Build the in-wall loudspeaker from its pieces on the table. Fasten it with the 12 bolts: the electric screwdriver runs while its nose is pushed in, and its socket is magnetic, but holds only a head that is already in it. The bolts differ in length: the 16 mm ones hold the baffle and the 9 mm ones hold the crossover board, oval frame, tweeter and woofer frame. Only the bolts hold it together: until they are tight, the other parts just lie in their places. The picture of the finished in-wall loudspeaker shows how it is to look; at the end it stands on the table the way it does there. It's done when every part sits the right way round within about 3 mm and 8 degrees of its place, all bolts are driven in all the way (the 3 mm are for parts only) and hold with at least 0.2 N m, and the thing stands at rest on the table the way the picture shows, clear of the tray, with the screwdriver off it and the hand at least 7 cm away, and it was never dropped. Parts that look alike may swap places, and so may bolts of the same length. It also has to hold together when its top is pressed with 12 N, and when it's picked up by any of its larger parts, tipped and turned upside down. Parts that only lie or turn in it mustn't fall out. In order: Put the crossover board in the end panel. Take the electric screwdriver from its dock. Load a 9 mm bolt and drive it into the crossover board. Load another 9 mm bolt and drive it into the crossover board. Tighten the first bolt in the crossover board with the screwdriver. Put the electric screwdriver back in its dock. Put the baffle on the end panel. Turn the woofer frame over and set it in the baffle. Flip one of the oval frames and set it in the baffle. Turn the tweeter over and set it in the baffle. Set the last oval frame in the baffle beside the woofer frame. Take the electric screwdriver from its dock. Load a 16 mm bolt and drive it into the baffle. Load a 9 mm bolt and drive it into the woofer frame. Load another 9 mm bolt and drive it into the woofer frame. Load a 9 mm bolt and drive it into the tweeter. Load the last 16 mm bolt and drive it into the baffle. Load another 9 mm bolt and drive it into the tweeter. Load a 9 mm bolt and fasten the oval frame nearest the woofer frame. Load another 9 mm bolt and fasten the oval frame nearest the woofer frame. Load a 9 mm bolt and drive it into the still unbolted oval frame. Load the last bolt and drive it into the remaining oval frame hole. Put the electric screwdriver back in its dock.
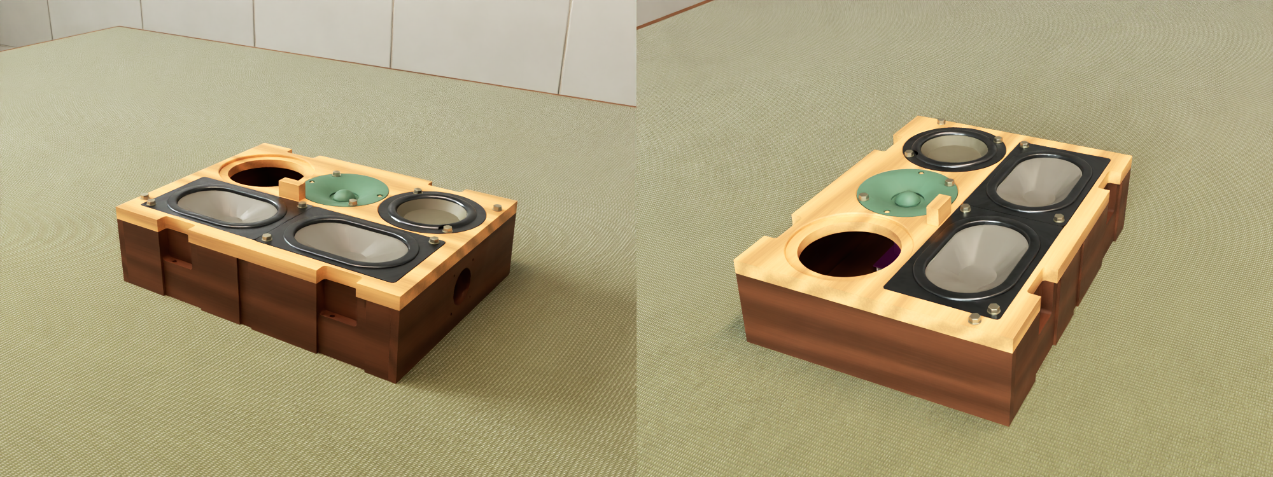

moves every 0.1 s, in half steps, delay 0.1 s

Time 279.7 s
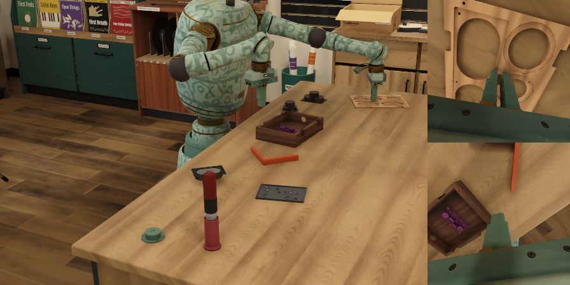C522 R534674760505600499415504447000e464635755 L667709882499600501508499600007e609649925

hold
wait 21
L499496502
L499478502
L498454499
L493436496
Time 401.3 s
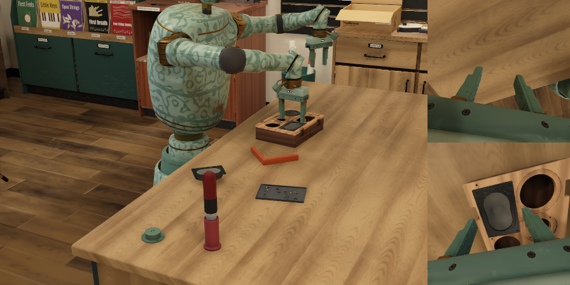C522 R567695777502600495418504557076e509623731 L604671888500600498410499457053e568636948

R478454478500498500500
R456458454500496500494
R442468434500494500500
R434478426500492500500
R432488425500492500500
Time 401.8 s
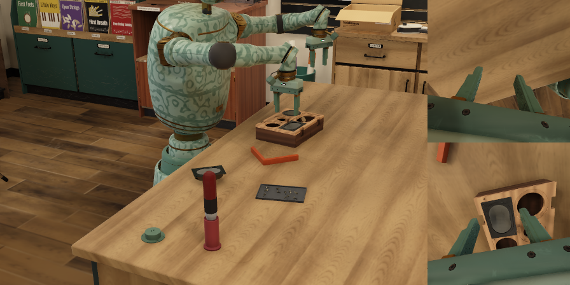C522 R559685768502600495417505555068e499617724 L604671888500600498410499457053e568636948

R430496424501492503500
R428500424501492503500
R426500423499492502500
R426500423499492502500
R428500424499494502500
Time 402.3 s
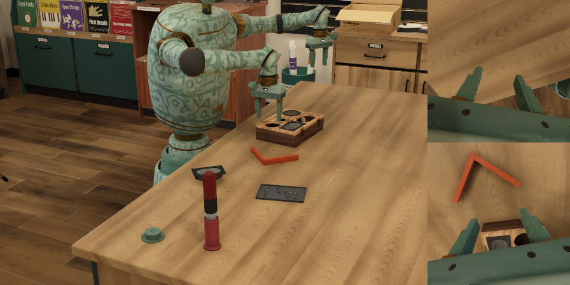C522 R539683746503600496412505548068e469620711 L604671888500600498410499457053e568636948

R429502422499494502500
R430504424499492502500
R432514425499492502500
R437530431500492500500
R441546436500492500500
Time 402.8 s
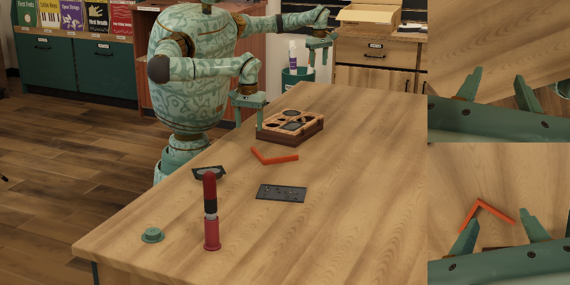C522 R522685728503600496410504543068e449623710 L603671888500600498410499457053e568636948

R447556444500494500500
R459550459499494502500
R471536472 L499500502
R485520482500498500500
R494508492
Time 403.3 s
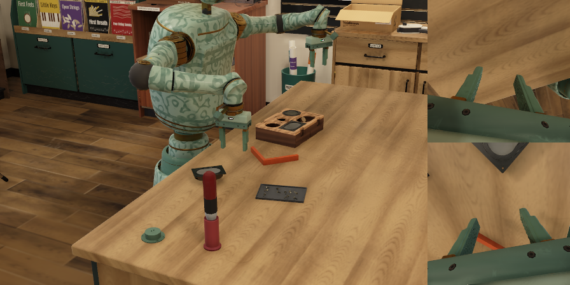C522 R510698714502600497407503537068e436628712 L603671889500600498410499457053e568636948

R499502497
hold
hold
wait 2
B500499500
B500495500
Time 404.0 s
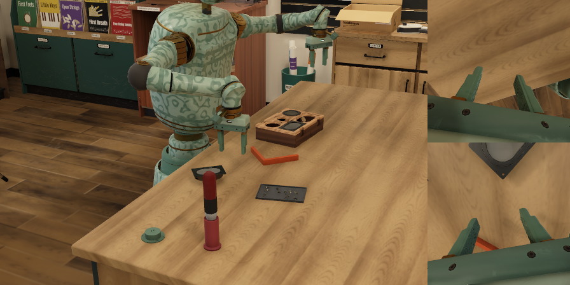C522 R509698713503600497407504537068e436628712 L603671888500600498410499457053e568636948

B500489500
B500482500
B500475500
B500468500
B500461500
